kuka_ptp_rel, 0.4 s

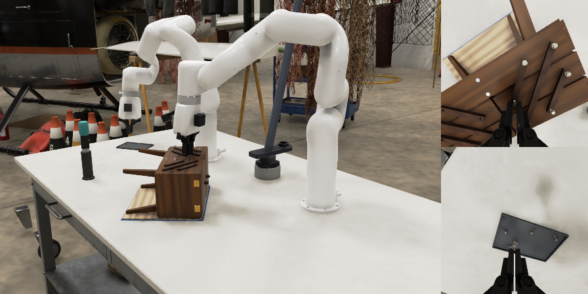R joints -25 16 -49 129 31 50 -148, 220 -736 81, 16 14 -98, -79 61 -4, 2. L joints 58 -6 -12 132 0 50 157, 360 12 186, 3 -7 -100, -94 -35 0, 6. Camera 1191 1366 635, -56 -78 -27, -81 58 -2

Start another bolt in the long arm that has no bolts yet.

R: GRIP(0.0)
L: PTP_REL {A1 -0.05, A2 0.13, A3 -0.05, A4 -0.14, A5 0.04, A6 0.01, A7 -0.12}
L: GRIP(0.0)
